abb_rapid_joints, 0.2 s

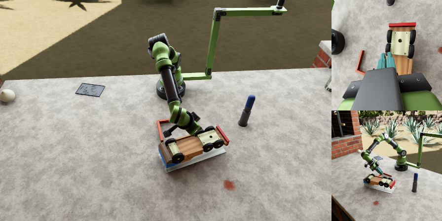R joints 23 42 31 78 -26 106 -150, 416 66 910, -40 43 -81, 84 53 -13, 6. Camera 1060 -115 1685, -70 6 -71, 7 100 1
MoveAbsJ [22.6,42.0,30.9,78.3,-25.7,105.7,-149.8], vmax, fine, tool0;
g_MoveTo 6.2;

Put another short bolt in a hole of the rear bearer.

MoveAbsJ [20.9,43.2,32.1,78.8,-26.5,99.3,-152.6], vmax, fine, tool0;
g_MoveTo 0.2;
